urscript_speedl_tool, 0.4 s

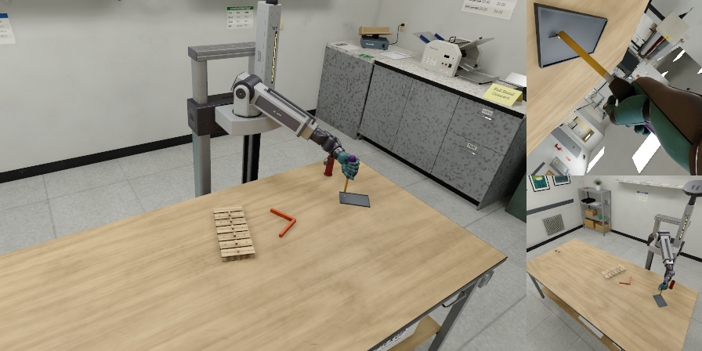R 472 898 1405, -14 9 -99, 97 21 -11, 0, tips 34 65 101, 19 31 74, 5 29 74, -8 26 68, -20 28 66. Base. Camera 1815, 4 55 84, 100 -6 0

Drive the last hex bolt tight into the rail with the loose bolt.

speedl(in_tool([0.019, 0.002, 0.004, 0.00, 0.00, 0.00]), a=5)
rq_move(255)
set_thumb([0.004, -0.003, 0.001])
set_index([0.000, 0.000, 0.000])
set_middle([0.000, 0.000, 0.000])
set_ring([0.000, 0.000, 0.000])
set_little([0.000, 0.000, 0.000])
set_base([0.000, 0.000, 0.000])
